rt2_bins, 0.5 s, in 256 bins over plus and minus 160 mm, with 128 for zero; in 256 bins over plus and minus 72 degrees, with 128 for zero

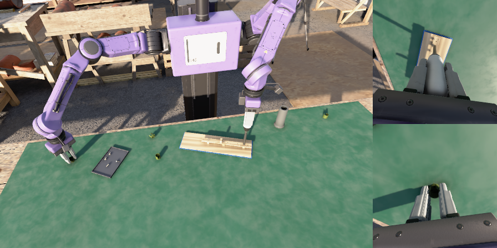R 461 -660 21, 0 0 -100, 77 -64 0, 19. L 513 101 172, 0 0 -100, 97 -26 0, 32. Base. Camera 1143 -174 779, -73 4 -68, 11 99 -7

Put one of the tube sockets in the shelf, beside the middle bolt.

0 128 128 128 128 128 128 216 128 128 127 128 128 128 196 128 128 128
